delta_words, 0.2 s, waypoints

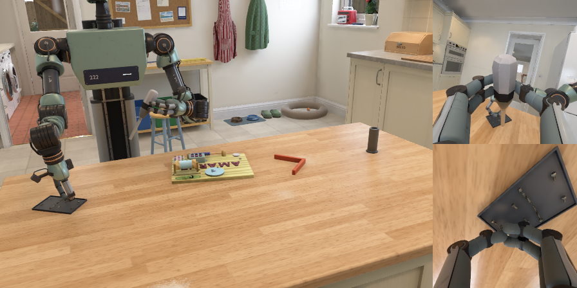R -508 587 1136, 12 99 11, -62 -1 79, 0, tips 0 -5 128, 12 5 130, -12 5 130. L -251 322 1337, -74 -29 -61, -59 -17 79, 27, tips 0 21 144, 12 -23 146, -12 -23 146. Base. Camera 617, -1 34 94, 100 4 0

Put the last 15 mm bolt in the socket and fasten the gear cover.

R right 17 up 12 away 20 tipnear 5 ccw 11 tipright 7t500502499i500498499m500499500 L up 1 tipaway 0 close 15t500469485i500526490m500526490 B500500500
